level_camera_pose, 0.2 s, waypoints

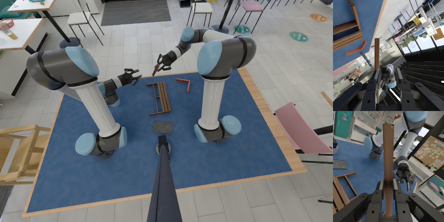R -58 587 626, -74 18 -64, -63 -52 58, 18. L -223 650 626, 76 16 63, -47 -53 70, 34. Camera 843, 0 90 43, 100 0 0
R485647407426518436437448558018 L444662407576516563453447570034

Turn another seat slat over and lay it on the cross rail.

R485650403429534438431447549008 L431664408574530561460446575034
